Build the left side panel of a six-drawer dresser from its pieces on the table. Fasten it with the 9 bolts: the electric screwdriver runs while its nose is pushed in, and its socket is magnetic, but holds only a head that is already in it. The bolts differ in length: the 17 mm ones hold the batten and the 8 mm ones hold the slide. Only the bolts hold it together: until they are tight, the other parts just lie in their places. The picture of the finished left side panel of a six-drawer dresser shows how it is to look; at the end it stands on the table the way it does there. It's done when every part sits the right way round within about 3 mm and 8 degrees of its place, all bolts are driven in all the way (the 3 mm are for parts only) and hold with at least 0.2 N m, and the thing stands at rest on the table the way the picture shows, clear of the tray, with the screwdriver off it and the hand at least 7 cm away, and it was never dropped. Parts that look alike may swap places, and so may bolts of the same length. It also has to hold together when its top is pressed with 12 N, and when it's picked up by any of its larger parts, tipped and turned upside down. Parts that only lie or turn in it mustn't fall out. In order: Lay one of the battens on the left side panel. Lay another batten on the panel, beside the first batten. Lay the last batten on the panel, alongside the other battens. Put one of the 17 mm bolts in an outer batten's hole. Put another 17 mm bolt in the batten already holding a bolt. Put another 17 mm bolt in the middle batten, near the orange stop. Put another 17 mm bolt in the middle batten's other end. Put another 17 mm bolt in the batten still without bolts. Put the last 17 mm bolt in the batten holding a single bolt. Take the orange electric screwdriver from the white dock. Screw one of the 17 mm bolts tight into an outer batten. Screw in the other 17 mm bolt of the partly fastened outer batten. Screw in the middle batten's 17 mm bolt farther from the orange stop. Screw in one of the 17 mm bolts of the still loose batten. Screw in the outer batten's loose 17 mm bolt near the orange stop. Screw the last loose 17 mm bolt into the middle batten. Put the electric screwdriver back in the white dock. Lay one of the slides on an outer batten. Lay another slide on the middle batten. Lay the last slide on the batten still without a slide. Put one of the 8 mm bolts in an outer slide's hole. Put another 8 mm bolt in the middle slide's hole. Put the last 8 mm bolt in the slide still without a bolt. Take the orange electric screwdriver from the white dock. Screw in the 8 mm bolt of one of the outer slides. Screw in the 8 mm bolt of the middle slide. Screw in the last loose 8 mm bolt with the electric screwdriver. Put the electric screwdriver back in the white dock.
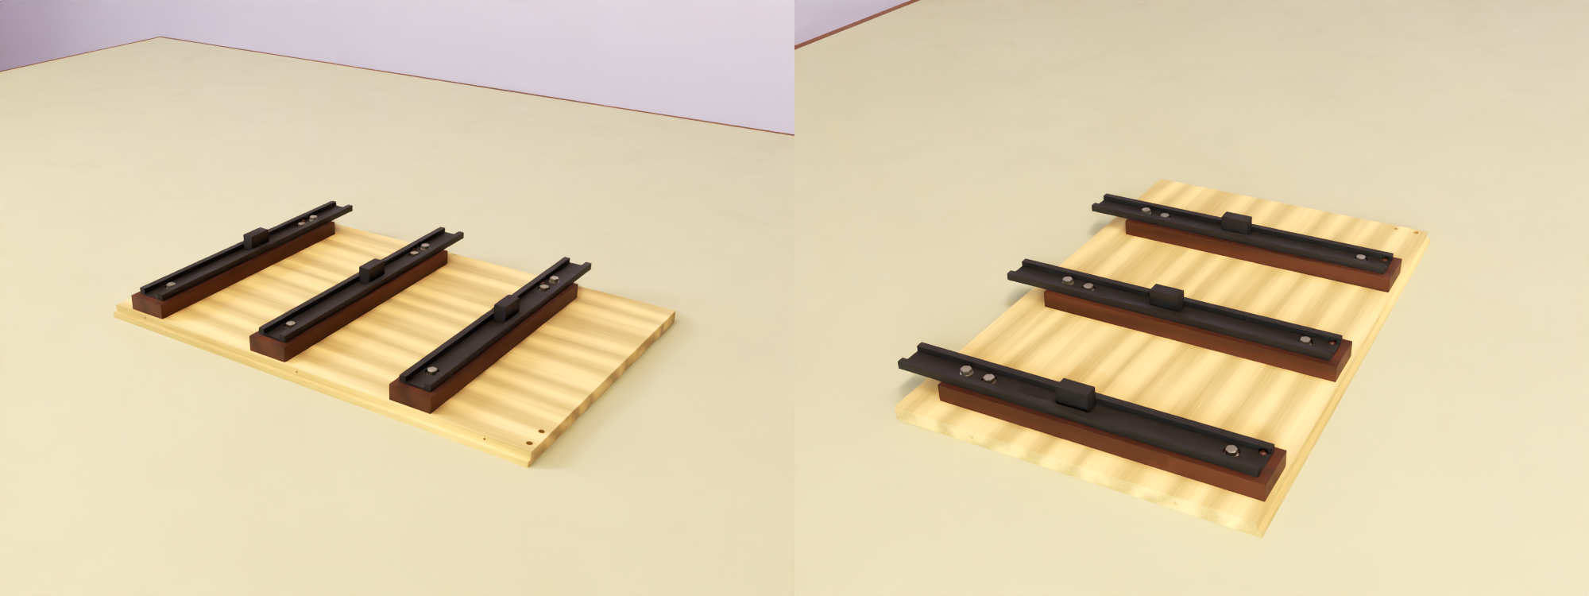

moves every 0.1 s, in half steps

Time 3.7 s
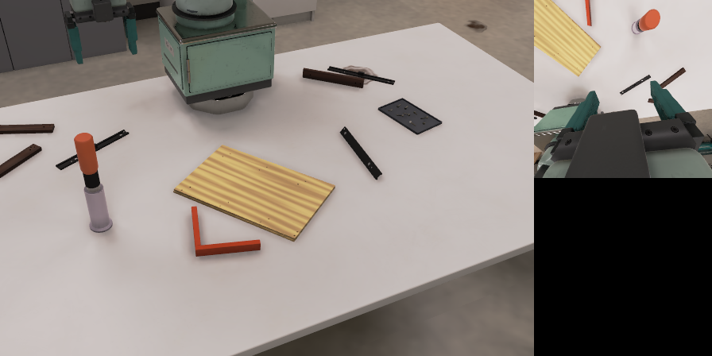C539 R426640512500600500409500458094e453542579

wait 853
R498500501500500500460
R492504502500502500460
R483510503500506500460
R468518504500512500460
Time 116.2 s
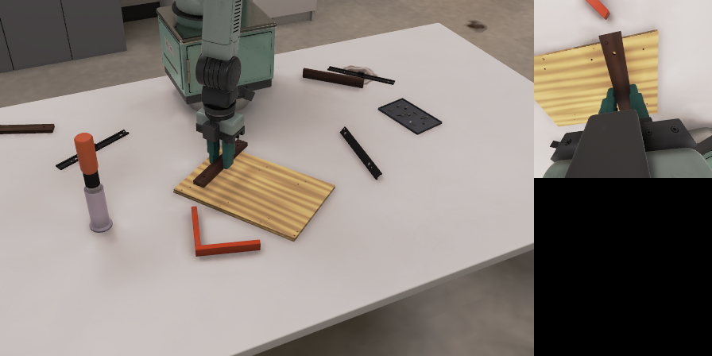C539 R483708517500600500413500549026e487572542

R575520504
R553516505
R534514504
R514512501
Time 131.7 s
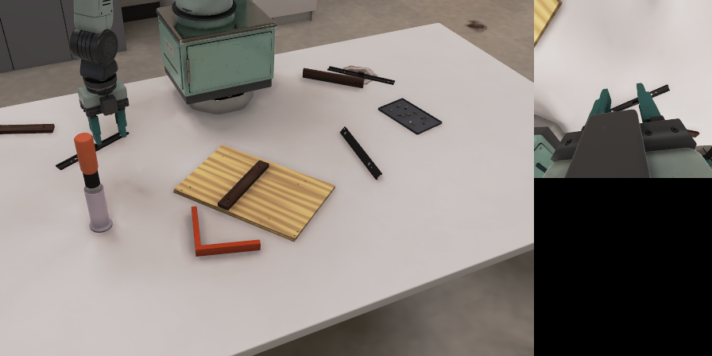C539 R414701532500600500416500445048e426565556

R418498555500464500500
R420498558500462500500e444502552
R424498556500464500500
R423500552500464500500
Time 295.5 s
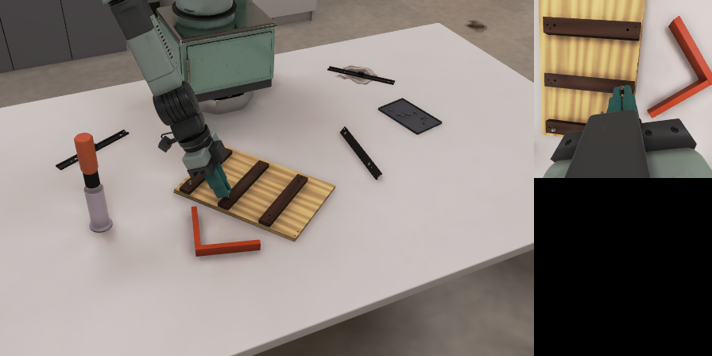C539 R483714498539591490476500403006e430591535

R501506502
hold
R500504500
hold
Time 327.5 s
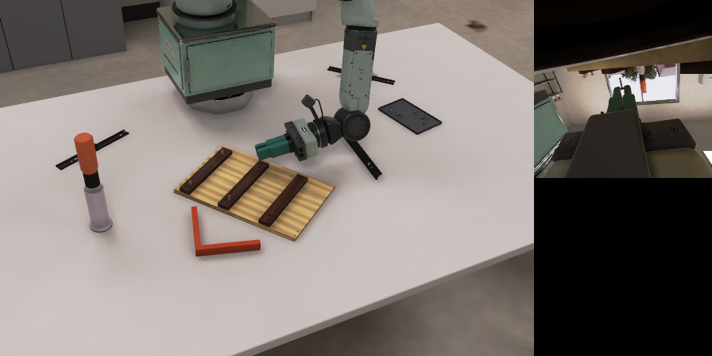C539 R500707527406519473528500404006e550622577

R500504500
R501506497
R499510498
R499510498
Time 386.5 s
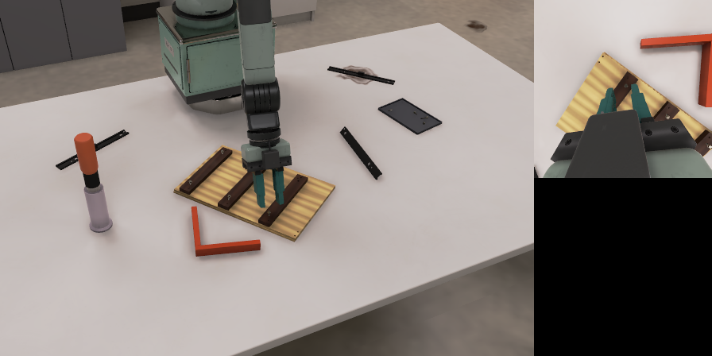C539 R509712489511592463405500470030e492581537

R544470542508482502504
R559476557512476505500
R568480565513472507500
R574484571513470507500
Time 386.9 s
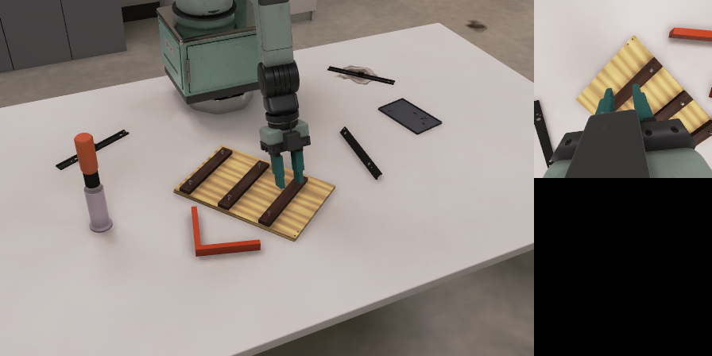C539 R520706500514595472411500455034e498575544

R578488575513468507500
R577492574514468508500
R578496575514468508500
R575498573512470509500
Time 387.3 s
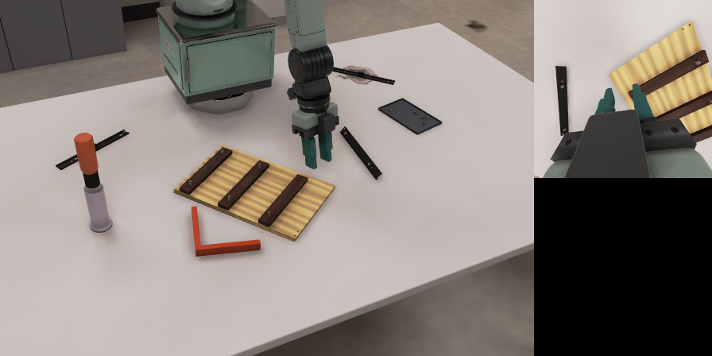C539 R537704517513598484424500435034e509572552

R575496573510470510500
R575496573510468510500
R577498576511468512500
R576496572510468513500
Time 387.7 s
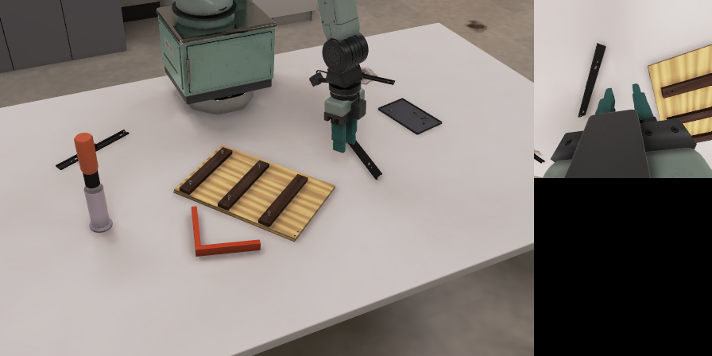C539 R553704532508600494441500419034e521573562

R580496574508468514500
R577502574507468512500
R577506576507468512500
R575506573505470513500
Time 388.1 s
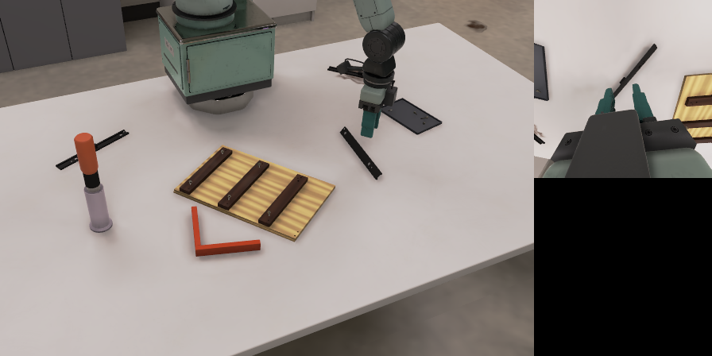C539 R570704549498600501462500408034e532577573

R577506574506468515500
R579508573506468515500
R578508571503470514500
R576510570501470513500
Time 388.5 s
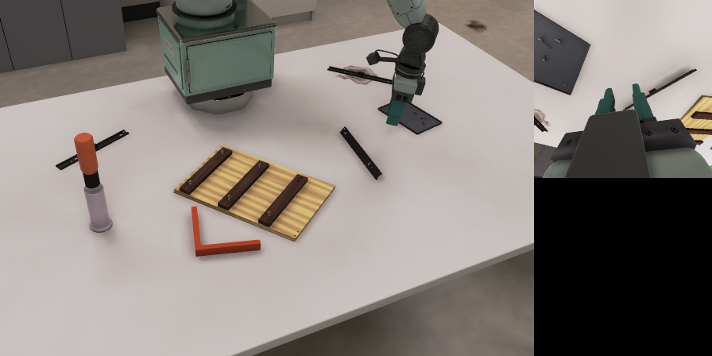C539 R586705564487599502484500401034e542587582

R577510574502468515500
R576512570502468515500
R572516568501470513500
R565520560500474512500
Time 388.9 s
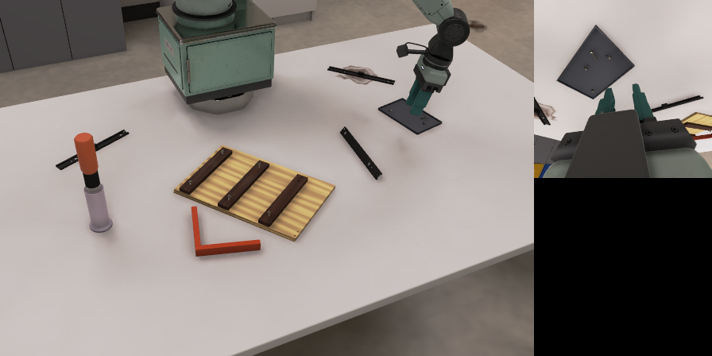C539 R602708579476597499507500400034e552603592

R560524554499476510500
R546524538497482506500
R532520525497488504500
R516514512
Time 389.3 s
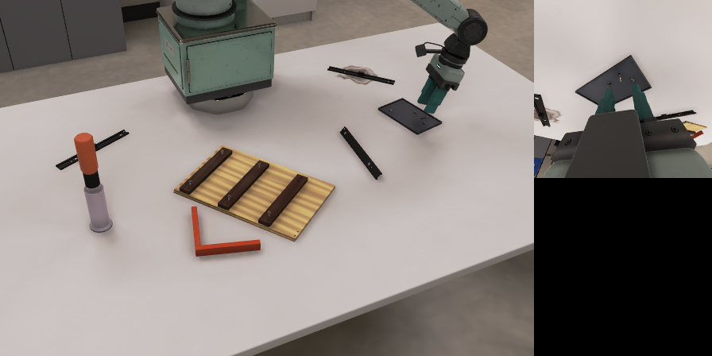C539 R612712588470595493521500402034e556622600

R506508506500498500500
hold
hold
hold
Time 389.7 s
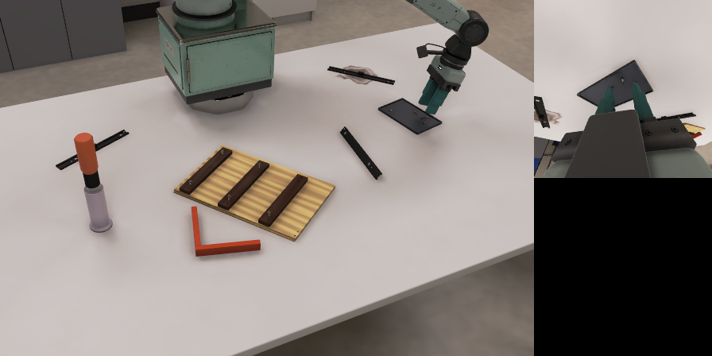C539 R613713589470595493522500402034e556624601

hold
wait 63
R500502500501500502477
hold
R497506499500502500500
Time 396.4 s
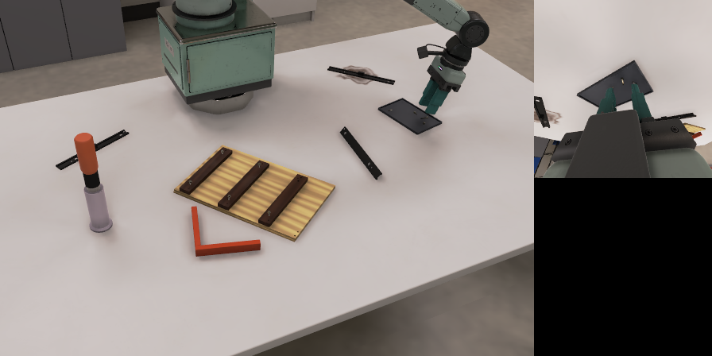C539 R613714589469595493522500402023e556625600

R496508497
R494514497500504500500
R495516498500504500500
R495516498500504500500
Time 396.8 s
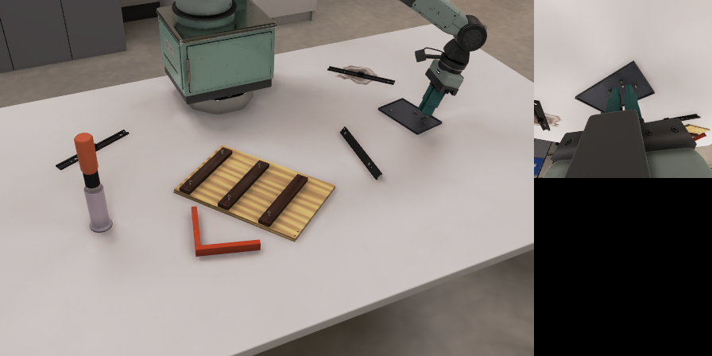C539 R612716589470595494520500402011e556625600

R497514499
R500514500
R500512500
R498510501
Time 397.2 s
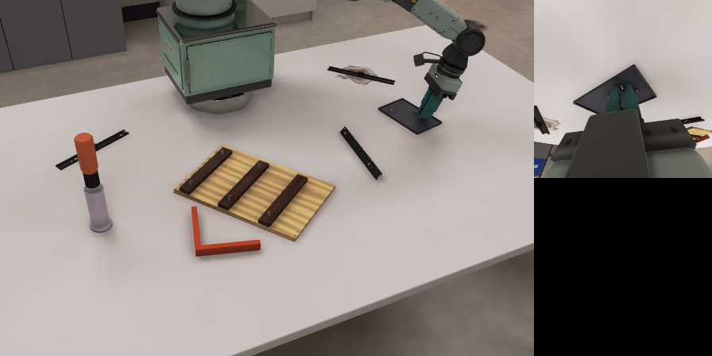C539 R611719589469595494518500402011e556628600

R500508500
hold
R500502500
R500502500500500500489
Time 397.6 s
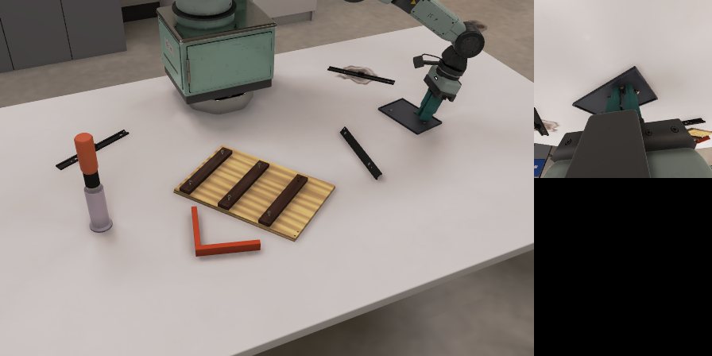C539 R611720589470595494519500402011e556629600

hold
hold
hold
hold
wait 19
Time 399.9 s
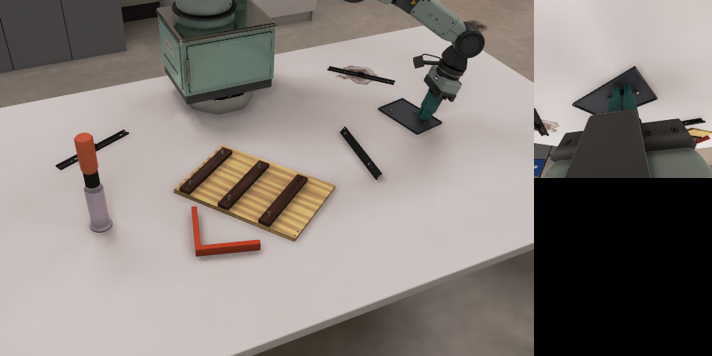C539 R611720589470595494519500402006e556629600

R498500501
R498496501500498500500
R500492500500494500500
R499488498500488500500
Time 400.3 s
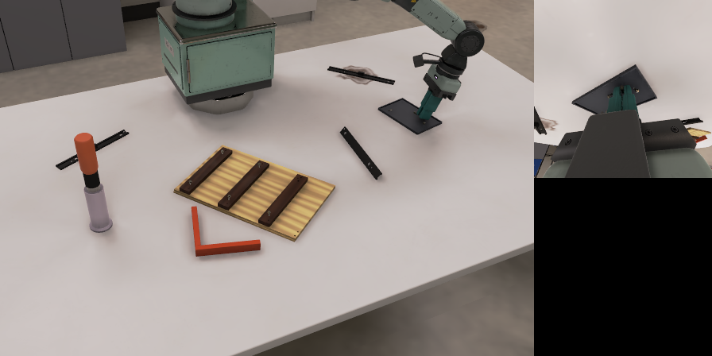C539 R611719589470595493522500402006e556628600

R496486497500478500500
R494488497500466500500
R491490496500456500500
R491494496500448500500
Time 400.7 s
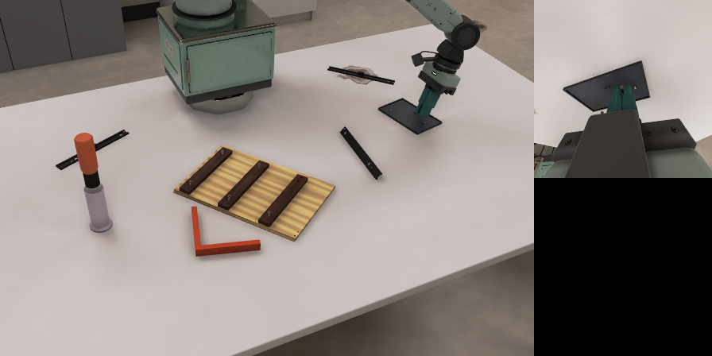C539 R610717588473595485547500412006e556620601

R491498496500444500500
R489500497500442500500
R489500497500442500500
R490500499500446500500
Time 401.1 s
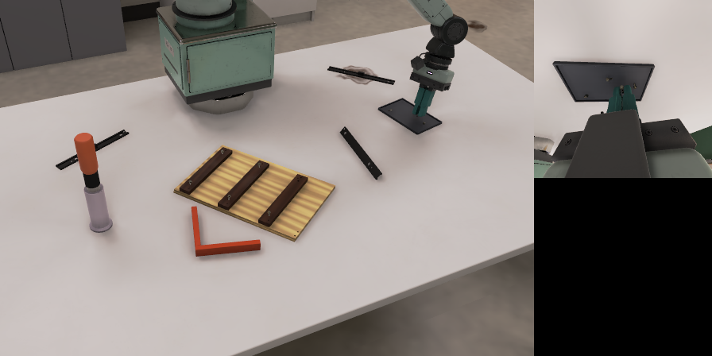C539 R607717587481595475580500440006e555611603

R492502498500450500500
R495506498500458500500
R495508498500468500500
R497508499500482500500
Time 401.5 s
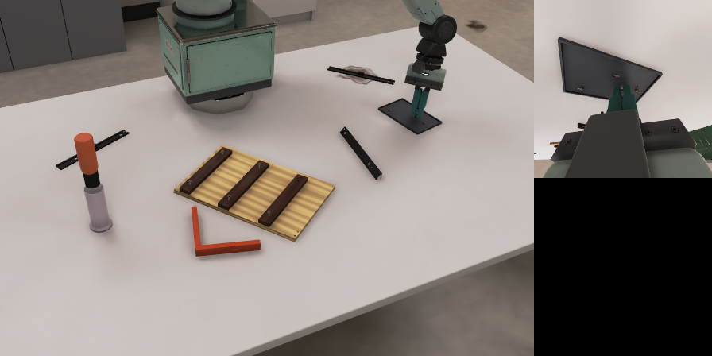C539 R606718587489595471593500464006e554606604

R499510498500490500500
R500510500
R500506500
R500504500
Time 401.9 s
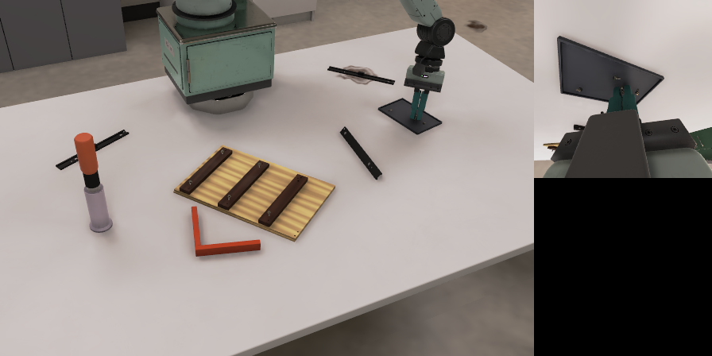C539 R606720587490595471594500467006e554607604

R500504500500500500515
R500502500500500500507
R500500500
hold
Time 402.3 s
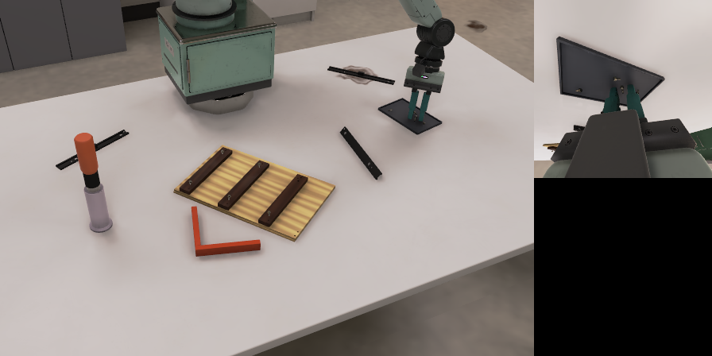C539 R606720587490595471594500467013e555607604

hold
R500496500
R500492500
R500490500496500500500
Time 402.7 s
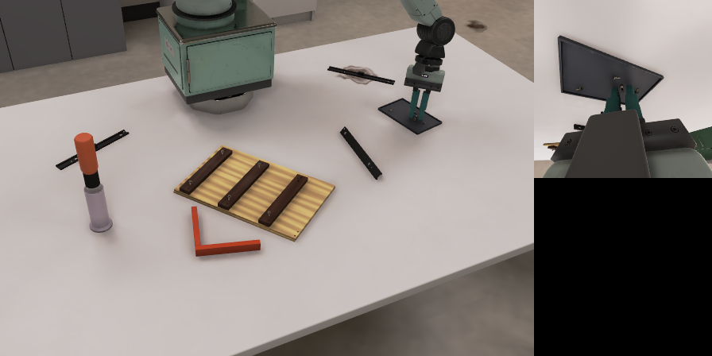C539 R606719587490595471594500467013e554606604

R500488500490500503500
R500488500482500505500
R500490500477500508521
R498492501472500511500
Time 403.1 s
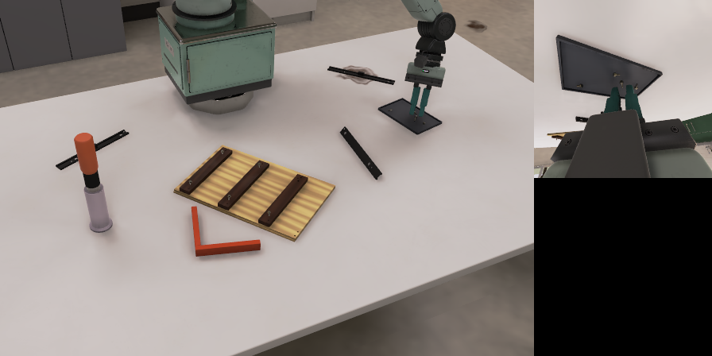C539 R606717587485590458594500467013e555608610

R500492500467500511500
R501494502466500512500
R501494502466500512500
R501494502467500511500
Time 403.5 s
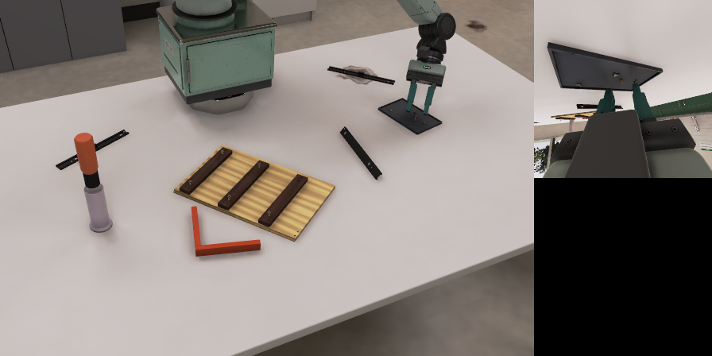C539 R606716587478575437594500467034e556618621

R501494502469500510500
R501496502471500509500
R501498502477500508500
R500498500483500507500
